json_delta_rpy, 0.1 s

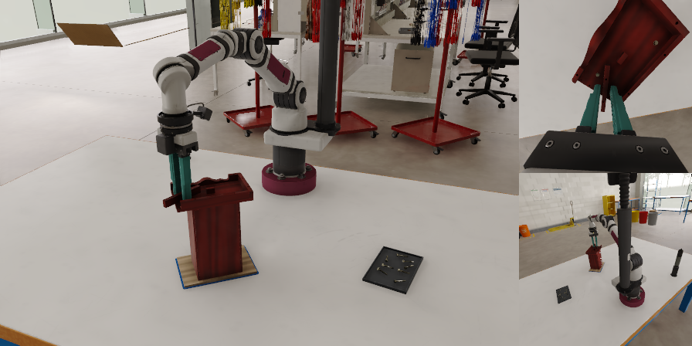R 523 -47 205, 0 0 -100, 33 94 0, 17. Camera 1274 463 649, -83 -37 -41, -40 92 -2

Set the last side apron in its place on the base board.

{"arm": {"grip": 0.01}}
